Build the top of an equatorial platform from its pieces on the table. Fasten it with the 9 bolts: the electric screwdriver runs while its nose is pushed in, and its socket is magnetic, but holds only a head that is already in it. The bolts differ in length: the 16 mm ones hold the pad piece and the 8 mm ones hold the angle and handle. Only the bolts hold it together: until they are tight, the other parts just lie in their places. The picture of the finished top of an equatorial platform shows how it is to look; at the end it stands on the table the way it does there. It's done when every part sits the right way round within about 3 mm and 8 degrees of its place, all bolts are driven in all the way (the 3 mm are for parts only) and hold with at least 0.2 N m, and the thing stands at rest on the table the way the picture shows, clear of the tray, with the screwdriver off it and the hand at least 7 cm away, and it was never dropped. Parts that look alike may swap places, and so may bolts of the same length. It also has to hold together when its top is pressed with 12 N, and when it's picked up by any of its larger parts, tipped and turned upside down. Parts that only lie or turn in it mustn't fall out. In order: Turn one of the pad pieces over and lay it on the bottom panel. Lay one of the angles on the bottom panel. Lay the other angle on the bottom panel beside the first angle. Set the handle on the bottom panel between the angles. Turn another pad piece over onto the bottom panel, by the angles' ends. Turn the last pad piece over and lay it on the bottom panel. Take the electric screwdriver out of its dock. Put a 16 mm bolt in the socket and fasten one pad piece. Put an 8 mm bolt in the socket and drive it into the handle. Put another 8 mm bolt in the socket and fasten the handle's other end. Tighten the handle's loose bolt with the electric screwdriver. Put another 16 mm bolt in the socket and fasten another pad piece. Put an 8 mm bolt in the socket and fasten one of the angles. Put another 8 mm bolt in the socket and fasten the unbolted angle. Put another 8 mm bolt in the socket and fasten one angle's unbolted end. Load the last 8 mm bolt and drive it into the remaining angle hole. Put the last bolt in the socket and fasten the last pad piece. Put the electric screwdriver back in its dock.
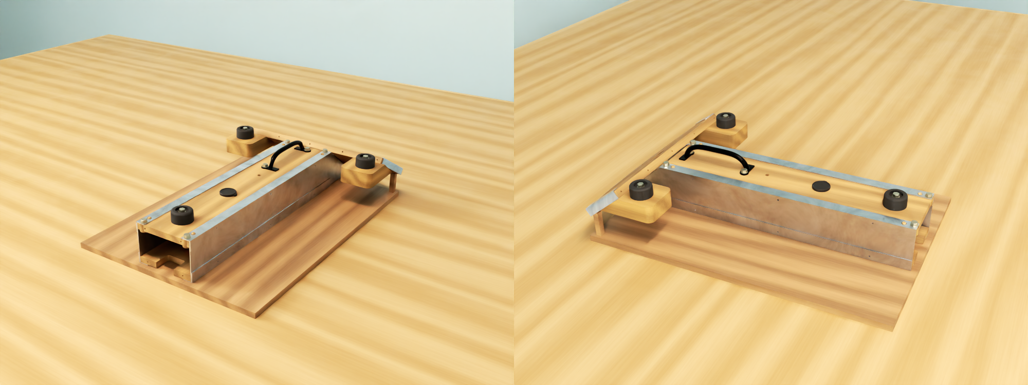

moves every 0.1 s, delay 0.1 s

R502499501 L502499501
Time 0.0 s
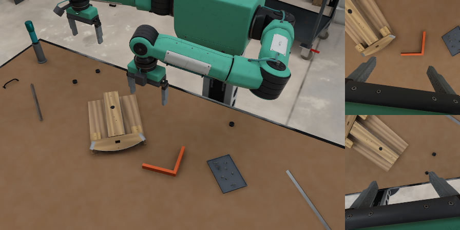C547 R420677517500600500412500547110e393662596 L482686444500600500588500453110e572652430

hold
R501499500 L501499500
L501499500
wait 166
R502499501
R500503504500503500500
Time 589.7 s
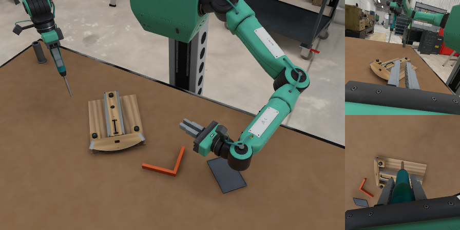C547 R392685494512598482454522586034e346653587 L510701430422501562562500578011e608692472

R457486531502501501500e495495534
R459488532502501502500
R460489532503502502500
R462488533
R463488535502501501500
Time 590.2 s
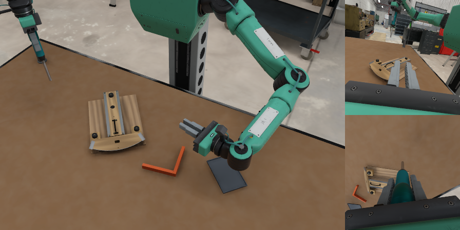C547 R372680508510598485455518588034e344652603 L510701430422501562562500578011e608692471

R464489537503501501500
R464490538503501502500
R464492538503502502500e503498530
R465494539
R466495540502501501500
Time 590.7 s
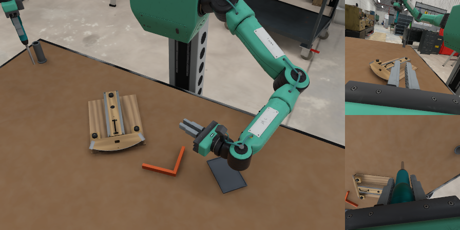C547 R352675527507599489457513589034e345653621 L509701430422501562562500578011e608692471

R468497543503501502500
R470498544503502502500
R473500545
R476503547502501501500
R479506549503501502500
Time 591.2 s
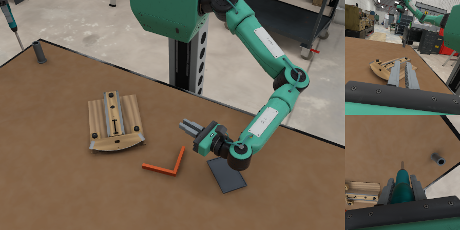C547 R334675550505600493459509591034e349654639 L509701430422501562562499578011e608692471

R485509549503502502500
R492513549503502502500
R499516547
R504518542502501501500e520506534
R507518535502501501500
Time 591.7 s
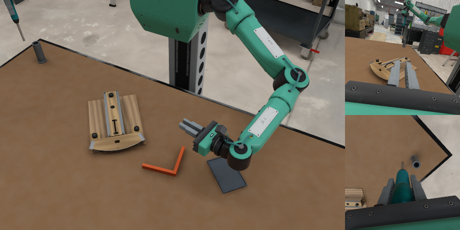C547 R327681576502600497461503592034e358657660 L509701430422501562562500578011e608692471

R509516527502501501500
R510511519
R509507512
R505503506e503504503
Le498499499
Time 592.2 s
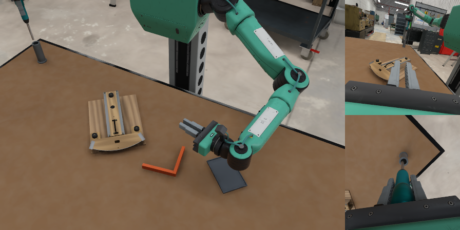C547 R331690589501600500462501593034e367658672 L509701430422501562562500578011e608692471

R501498501501500500500e498502498
Le498498500
Re498504498
Le498498499
Re499504498
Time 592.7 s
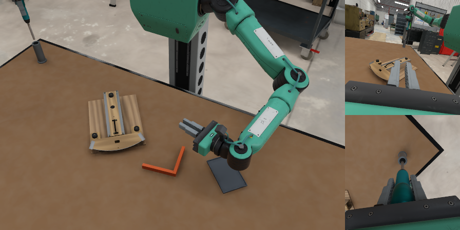C547 R331690589501600500462500593034e367658672 L509701430422501562562500578011e608692471

hold
hold
hold
hold
hold
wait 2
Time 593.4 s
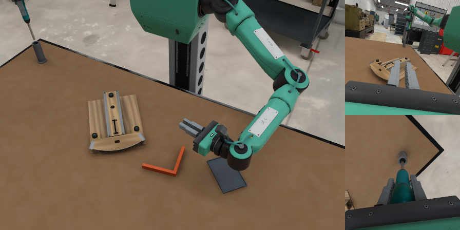C547 R331690589501600500462500593034e367659672 L509701430422501562562499578011e608693471

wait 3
R501505501
R501514501
R501520501499500501500
R501522501
R500522501
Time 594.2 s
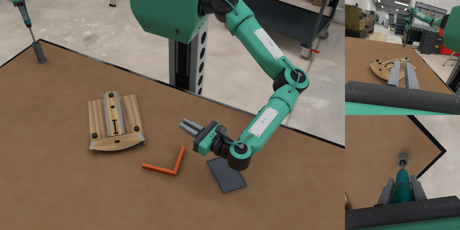C547 R331697589500600500462500593034e368659673 L509701430422501562562499578011e608693471

R500520501
R501520500
R502521501
R501520501500500500500
R501520501e499502499
